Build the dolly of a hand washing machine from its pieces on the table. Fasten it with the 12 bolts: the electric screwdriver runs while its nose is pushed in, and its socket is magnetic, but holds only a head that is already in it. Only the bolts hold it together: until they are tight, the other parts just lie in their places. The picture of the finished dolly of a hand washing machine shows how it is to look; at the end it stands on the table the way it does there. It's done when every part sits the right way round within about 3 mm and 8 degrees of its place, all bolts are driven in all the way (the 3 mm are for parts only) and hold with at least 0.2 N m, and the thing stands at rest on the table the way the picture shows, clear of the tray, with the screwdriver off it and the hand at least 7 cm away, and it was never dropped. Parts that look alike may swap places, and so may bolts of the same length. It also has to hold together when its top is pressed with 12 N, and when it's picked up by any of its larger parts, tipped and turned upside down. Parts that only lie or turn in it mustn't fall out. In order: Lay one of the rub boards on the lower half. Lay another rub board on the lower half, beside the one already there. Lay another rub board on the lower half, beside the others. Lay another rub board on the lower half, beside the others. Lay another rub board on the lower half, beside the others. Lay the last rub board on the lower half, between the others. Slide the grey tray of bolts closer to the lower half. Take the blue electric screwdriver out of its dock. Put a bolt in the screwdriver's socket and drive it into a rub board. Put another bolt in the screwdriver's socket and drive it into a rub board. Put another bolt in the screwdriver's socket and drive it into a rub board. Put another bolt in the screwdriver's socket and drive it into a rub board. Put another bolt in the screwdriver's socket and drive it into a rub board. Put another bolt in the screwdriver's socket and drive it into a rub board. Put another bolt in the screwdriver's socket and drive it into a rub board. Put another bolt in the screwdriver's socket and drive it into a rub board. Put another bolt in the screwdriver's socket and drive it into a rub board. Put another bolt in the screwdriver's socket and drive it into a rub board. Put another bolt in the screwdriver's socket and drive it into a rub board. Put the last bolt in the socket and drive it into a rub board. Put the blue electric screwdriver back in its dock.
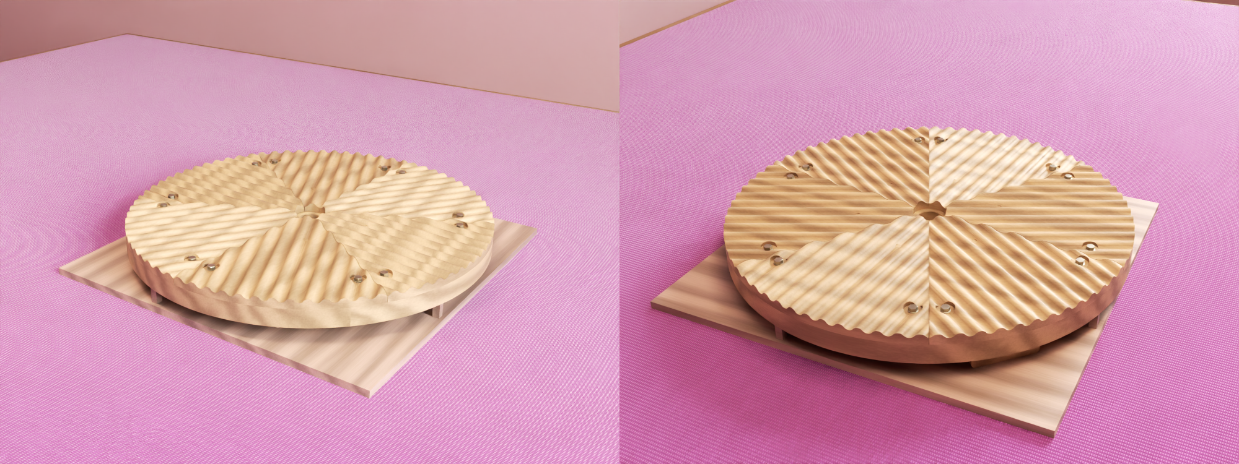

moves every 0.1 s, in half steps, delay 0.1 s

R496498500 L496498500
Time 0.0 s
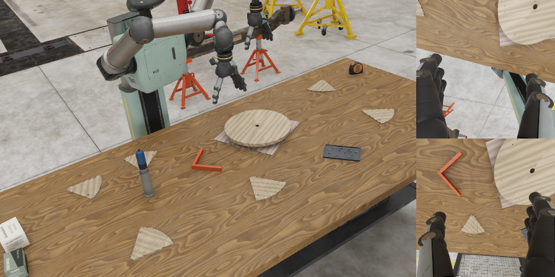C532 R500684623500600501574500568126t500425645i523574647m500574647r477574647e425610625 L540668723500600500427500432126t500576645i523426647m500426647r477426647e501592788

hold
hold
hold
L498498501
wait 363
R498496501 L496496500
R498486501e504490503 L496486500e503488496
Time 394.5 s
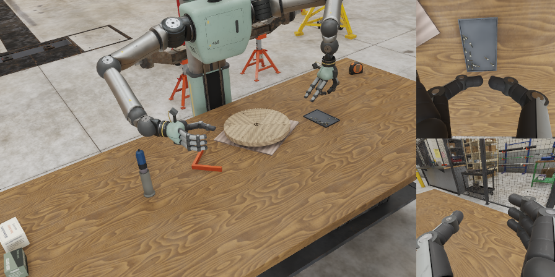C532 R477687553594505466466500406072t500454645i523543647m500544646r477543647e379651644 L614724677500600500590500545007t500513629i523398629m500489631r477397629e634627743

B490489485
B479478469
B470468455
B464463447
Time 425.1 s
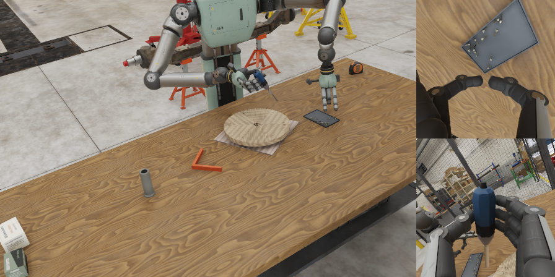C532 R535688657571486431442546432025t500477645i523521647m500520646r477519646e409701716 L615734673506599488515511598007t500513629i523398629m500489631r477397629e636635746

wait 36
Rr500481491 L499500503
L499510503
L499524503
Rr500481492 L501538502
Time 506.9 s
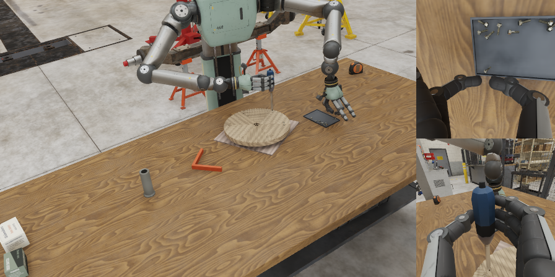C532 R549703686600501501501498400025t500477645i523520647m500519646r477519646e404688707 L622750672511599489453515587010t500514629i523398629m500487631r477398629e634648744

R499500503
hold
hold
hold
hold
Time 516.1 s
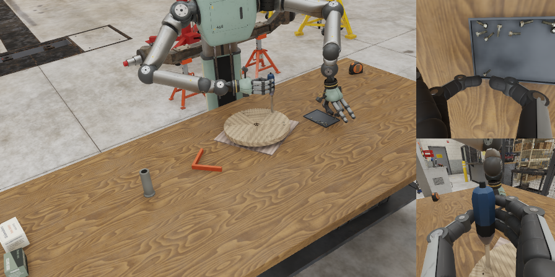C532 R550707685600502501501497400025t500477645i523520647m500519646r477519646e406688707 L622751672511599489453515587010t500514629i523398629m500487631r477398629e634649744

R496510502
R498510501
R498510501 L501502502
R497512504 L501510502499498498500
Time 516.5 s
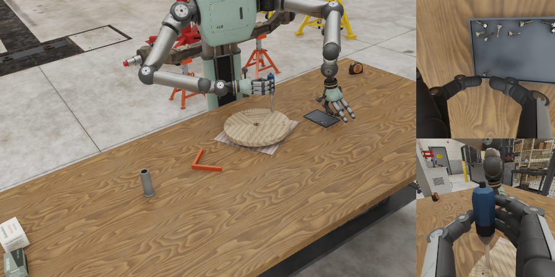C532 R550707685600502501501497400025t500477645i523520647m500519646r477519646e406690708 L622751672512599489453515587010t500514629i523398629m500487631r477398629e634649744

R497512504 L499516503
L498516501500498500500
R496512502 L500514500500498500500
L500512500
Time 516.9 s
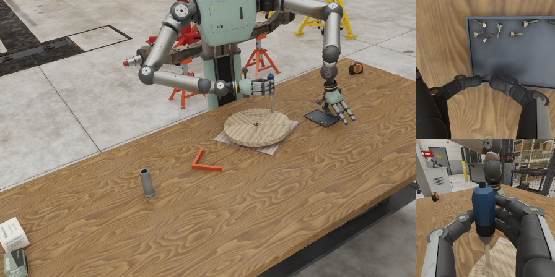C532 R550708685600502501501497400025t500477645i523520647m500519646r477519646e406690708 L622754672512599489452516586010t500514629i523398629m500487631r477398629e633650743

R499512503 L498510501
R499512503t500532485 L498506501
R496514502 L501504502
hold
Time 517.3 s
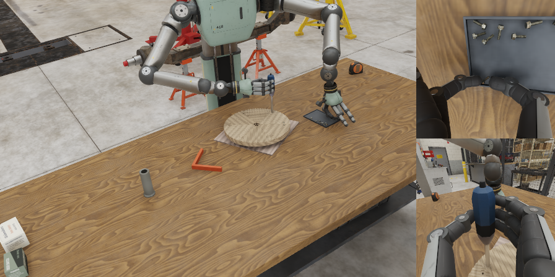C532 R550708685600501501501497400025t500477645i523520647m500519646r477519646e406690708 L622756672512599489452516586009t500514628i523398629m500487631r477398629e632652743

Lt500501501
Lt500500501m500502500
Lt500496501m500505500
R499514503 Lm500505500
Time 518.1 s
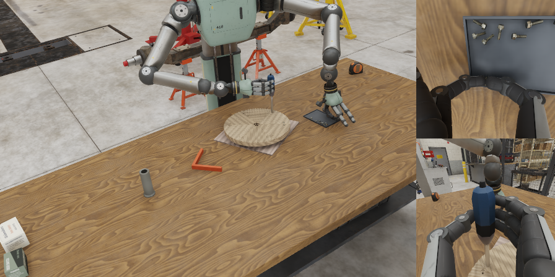C532 R550708685600501501501497400025t500477645i523520647m500519646r477519646e406690708 L623756672512599489452516586000t500509628i523398629m500493631r477398629e632652743

Lt500501500m500503498
L501502502t500499498i500502502m500508495r500503503
R498514501 L501500502t500496497i500505505m500512492r500506505
L499494503t500494496i500508506m500512492
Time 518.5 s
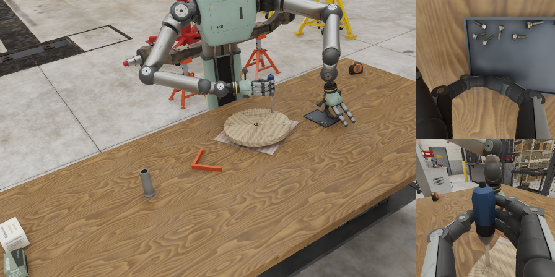C532 R550708685600501501501497400025t500477645i523520647m500519646r477519646e406690708 L622756671512599489452516586000t500509628i523398630m500494631r477398630e632652743

Rr500482493 L499486503i500507506r500506505
L500480500i500506505r500506505
L500474500i500507505r500507505
R496514502 L500470500r500507505
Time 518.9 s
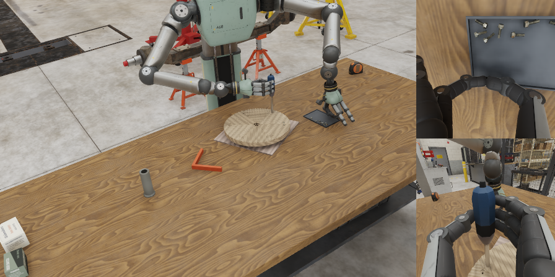C532 R550709685600501501501497400025t500477645i523520647m500519646r477519646e406690708 L623754672512599489452516586000t500509628i523406637m500495631r477406636e633651743

L498478501i500503502
L498492501i500499499r500505503
R497514504 Lr500503502
hold
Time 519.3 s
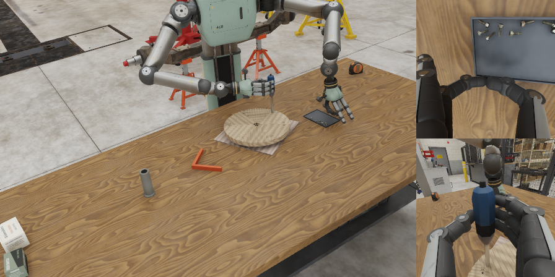C532 R550709685600501501501497400025t500477645i523520647m500519646r477519646e406690708 L623750672512599489452516586000t500509628i523414642m500495631r477413641e634649744

R496514502 Lr500502501
R496514502 Lr500501500
hold
Lr500502501
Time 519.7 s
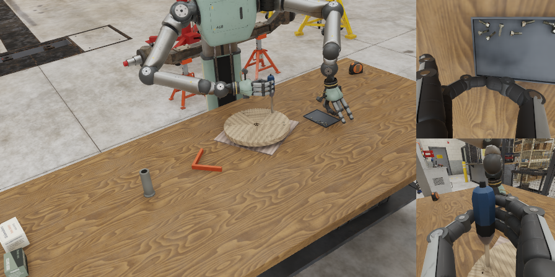C532 R550709685600501501501497400025t500477645i523520647m500519646r477519646e406691708 L623750672512599489452516586000t500509628i523416643m500495631r477415642e634649744

Lr500504502
hold
R496514502
Ri500481493r500480492 Lr500503501
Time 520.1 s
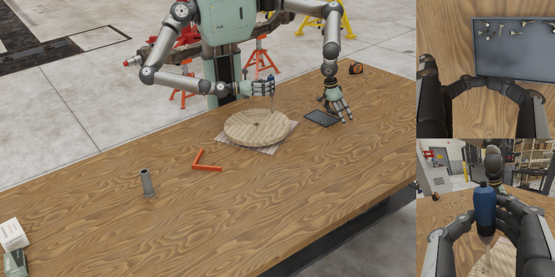C532 R550709685600501502502497400025t500478644i523521648m500521647r477520647e406691708 L623750672512599489452516586000t500509628i523416643m500495631r477418644e634649744

Rt500530486i500480492m500480492
Lr500503501
hold
Lm500512493
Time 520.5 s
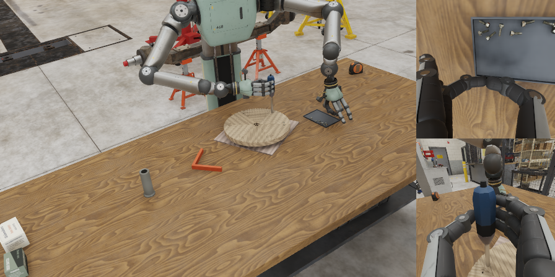C532 R550709685600501501501497400025t500477644i523521647m500520646r477519646e406691708 L623750672512599489452516586000t500509628i523416643m500495631r477421645e634649744

hold
Lt500493496
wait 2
L499494503
R496508502 L498480501
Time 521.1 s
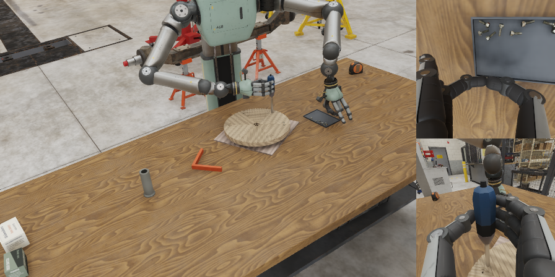C532 R550709685600501501501497400025t500477644i523521647m500520646r477519646e406691709 L623750672512599489452516586000t500509628i523416643m500495631r477422645e634649744

R497500504 L498464501500502500500
R498492501 L494444501501512502500
R498488501 L483434502500528504500
R497482504 L470448503497552506500m500512492
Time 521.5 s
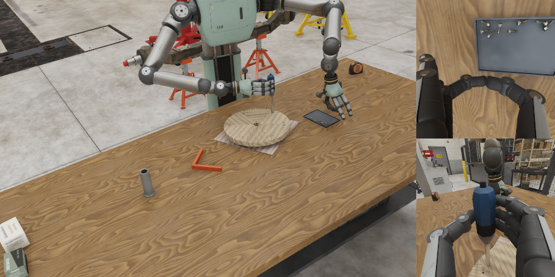C532 R550708685600502501501497400025t500477644i523520647m500520646r477519646e406690708 L622743672511599489455515588000t500509628i523416643m500495631r477422645e635646745

R497472504 L463472507496570509500e514482522
R499466503i500482493 L458486507493578508500
R500462500500502500500 L457492505489580508500
R494460494504506498500 L459496504486578508500
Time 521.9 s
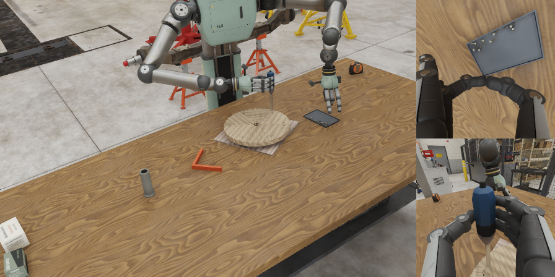C532 R550703685600503501501497400025t500477645i523520647m500520646r477519646e405687708 L614735672499598482500518598000t500509628i523416643m500495631r477422645e639641751

R491454487507512496500 L458492502483578507500e512496521
R486466483511518494500e487502505 L457492505480578504500
R482476476514524492500 L457490505475576504500
R480484472516526491500 L456490503472576504500
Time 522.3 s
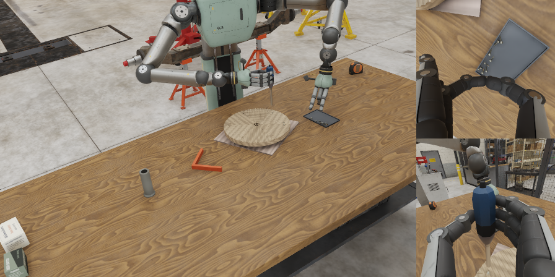C532 R548695682600501493493503400025t500477645i523520647m500520646r477519646e402688708 L605735672482595476553530579000t500509628i523416643m500495631r477422645e642641756

R482492476516526491500 L457496505470574500500
R485490472515526490500 L456492503466572500500
R485492472514526488500 L456494503463570500500
R484492475514524488500 L457494505461568499500
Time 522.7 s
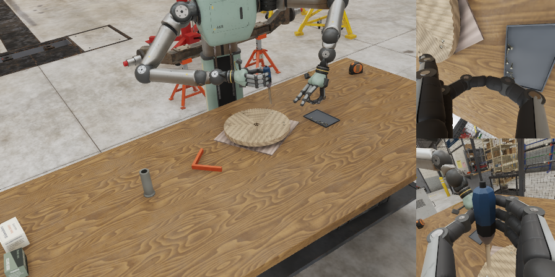C532 R544693675596496473474515405025t500477645i523520647m500520646r477519646e401690713 L595733672465589470585543530000t500509628i523416643m500495631r477422645e644641760

R483490473514526488500 L455494506457570496500
R482490471513526486500 L457494505454568495500e502504508
R483490473513524486500 L457494505452564496500
R482490471513524486500e519530515 L456494503449562494500
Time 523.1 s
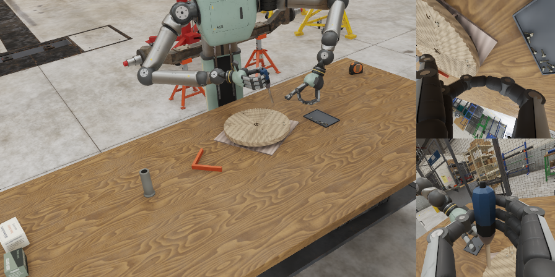C532 R541691668589492455459528413025t500477645i523520647m500520646r477519646e402695718 L586732673451580465586541471000t500509628i523416643m500495631r477422645e645643764

R483492473515524485500 L453494501446560493500e500512500
R485490476513522486500 L443492499444558494500
R487490480508520486500 L432488496449552494500
R489492483507518487500 L423490492466532496500
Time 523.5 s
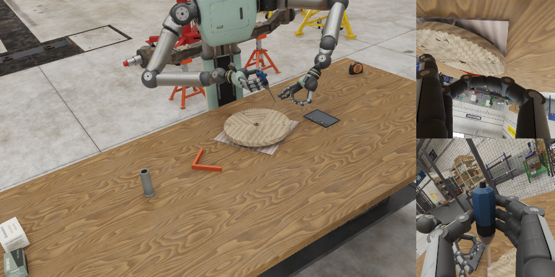C532 R537689662579488439448541425025t500477645i523520647m500520646r477519646e406702722 L575730673437568462563515424000t500509628i523416643m500495631r477422645e645645764

R490496485507514492500 L424490487483514498500
R492496490503508494500 L441490489493504499500
R494496494502506495500 L462492493
L483496498500500500500
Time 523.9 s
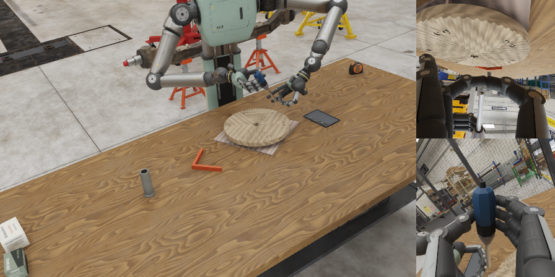C532 R535688658571486431444548432025t500477645i523520647m500520646r477519646e410706725 L560728670432563461550500413000t500509628i523416643m500495631r477422645e642647758

hold
hold
hold
hold
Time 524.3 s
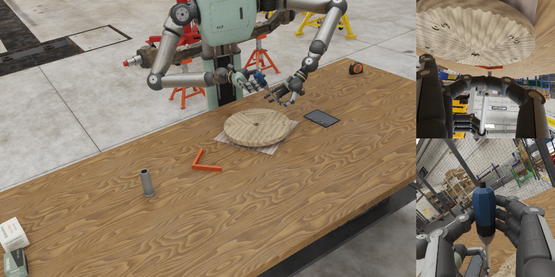C532 R535688657570485430444549433025t500477645i523520647m500520646r477519646e411707725 L558728669432563461550500413000t500509628i523416643m500495631r477422645e641647757

Rr500480491
hold
hold
Rt500531486r500480492
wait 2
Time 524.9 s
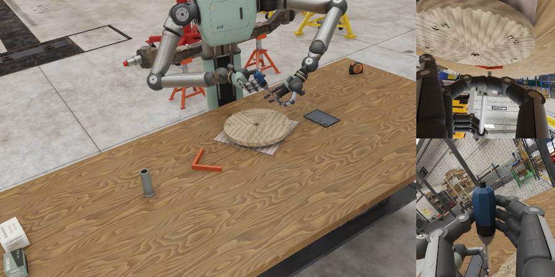C532 R535688657570485430444549433025t500477645i523520647m500520646r477519646e411707725 L558728669432563461550500413000t500509628i523416643m500495631r477422645e642647757

hold
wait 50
L498496501t500494497m500511493
L492488498t500495497m500510494e497490490
Re499496494 L487480493m500509494
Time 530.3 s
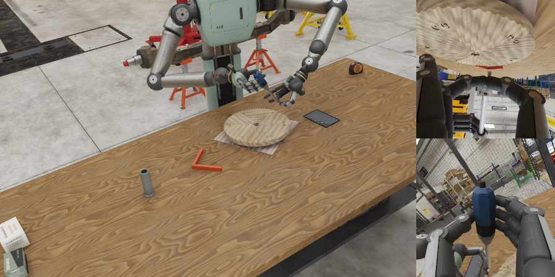C532 R535688657570485430444549433025t500477645i523520647m500520646r477519646e411706725 L558727669432563461550500414000t500509628i523416643m500495631r477422645e641647757

L490482494t500496497
L494486497m500508495
L495490498
L493488499t500496498
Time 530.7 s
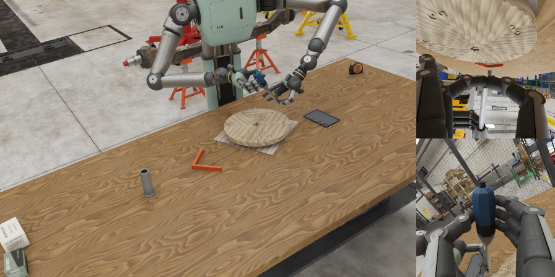C532 R535688657570485430444549433025t500477645i523520647m500520646r477519646e411706725 L556724668432563461550500413000t500509628i523416643m500495631r477422645e641645755

L493488499
L493488499m500507496
L493488499
L492486498
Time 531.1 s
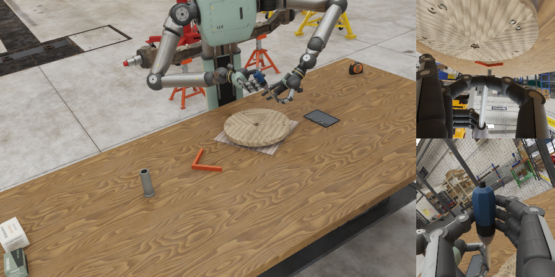C532 R535688657570485430444549433025t500477645i523520647m500520646r477519646e411706725 L555723667433563461550500414000t500509629i523416643m500495631r477422645e641644754

L491484496m500508495
L491484496
L492486498
hold
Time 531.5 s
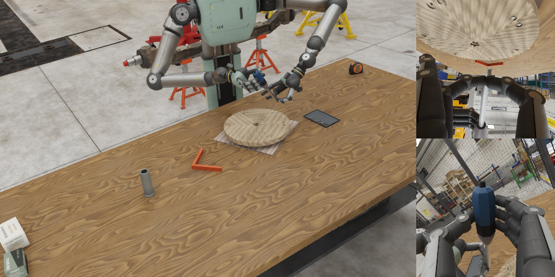C532 R535687657570485430444549433025t500477645i523520647m500520646r477519646e411706724 L554722667433563461550501414000t500509629i523416643m500495631r477422645e640644754

Ri500482493
Lt500495497
L498494501
L501500502
hold
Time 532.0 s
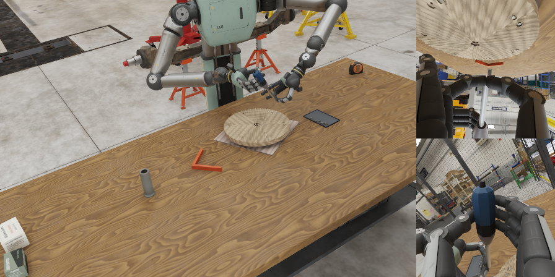C532 R535687657570485430444549433025t500477645i523520647m500520646r477519646e411706724 L555722667433563461550501414000t500510629i523416643m500495631r477422645e641644754

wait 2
L496494500
hold
L495490498
L492486498
L489484497
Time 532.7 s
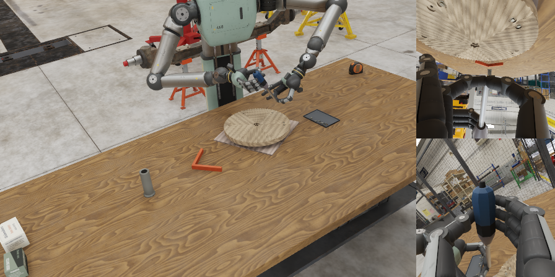C532 R535687657570485430444549433025t500477645i523520647m500520646r477519646e411706725 L555722667433563461550501414000t500509629i523416643m500495631r477422645e641644754

L489484497
Lm500507496
hold
hold
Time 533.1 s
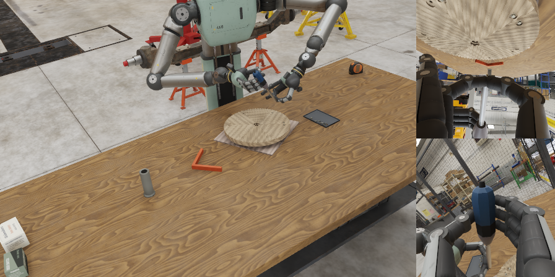C532 R535687657570485430444549433025t500477645i523520647m500520646r477519646e411706724 L554721667433563461550501414000t500509629i523416643m500497630r477422645e640644754

hold
L498496501
L502504504
hold
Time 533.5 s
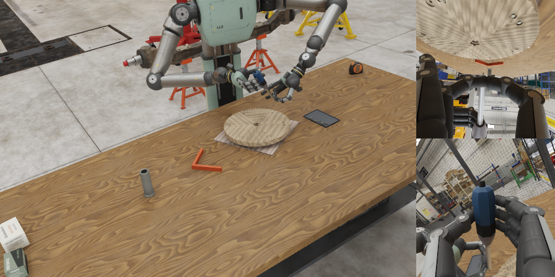C532 R535687657570485430444549433025t500477645i523520647m500520646r477519646e411706724 L554721667433563461550500414000t500508628i523416643m500497630r477422645e640644754

hold
L496496502
hold
hold
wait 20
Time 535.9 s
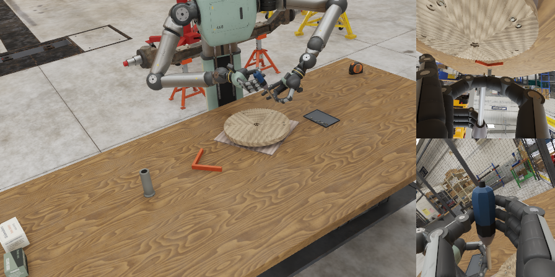C532 R535688657570485430444549433025t500477645i523520647m500520646r477519646e411706725 L555722667433563461550500414000t500508628i523416643m500497630r477422645e641644754

hold
hold
hold
hold
hold
hold
hold
hold
hold
hold
Rt500530487
hold
hold
Rt500531486
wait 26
